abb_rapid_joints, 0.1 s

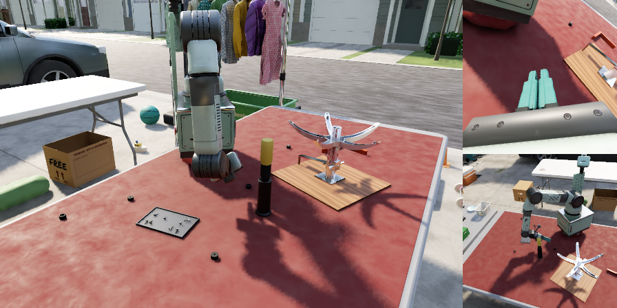R joints 97 65 3 102 20 74 -29, 56 -310 88, 43 78 -46, 83 -15 53, 6. Camera -134 -1239 548, 18 90 -40, 98 -19 1
MoveAbsJ [97.3,65.4,2.8,102.0,20.1,73.9,-29.4], vmax, fine, tool0;
g_MoveTo 6.0;

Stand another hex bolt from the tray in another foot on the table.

MoveAbsJ [96.7,67.1,1.4,102.4,23.7,75.4,-23.2], vmax, fine, tool0;
g_MoveTo 0.0;
